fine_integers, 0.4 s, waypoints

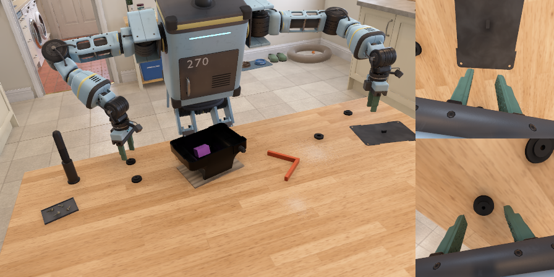R 233 -413 812, 0 0 -100, 86 -50 0, 62. L 429 589 896, -1 0 -100, 93 -38 -1, 36. Base. Camera 1404 -366 1550, -82 21 -53, 29 95 -7
23319,-41262,81177,-27230,-15649,9,6158,42921,58907,89642,-25997,-17484,80,3634,0,0,0

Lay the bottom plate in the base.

23328,-41267,81187,-27229,-15654,6,6158,43952,65624,84167,-24630,-19335,26,3634,-5,8,0
